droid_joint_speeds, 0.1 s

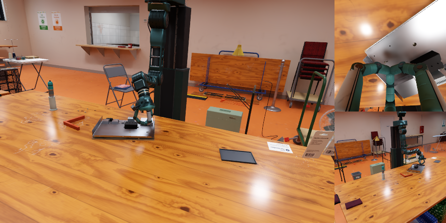R joints -14 0 106 29 -77 136, 400 136 55, -1 1 -100, -52 -86 -1, 0, tips 0 -8 135, 6 4 135, -8 5 135. Torso joints 715. Base. Camera 1225 714 494, -83 -45 -34, -49 87 5

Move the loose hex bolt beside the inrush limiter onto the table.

[0.00, 0.00, -0.32, 0.09, 0.33, -0.02, 0.91, 0.000, -0.022, 0.004, 0.023, 0.012, 0.003, -0.020, 0.010, 0.005, 0.000, 0.000, 0.000, 0.00]
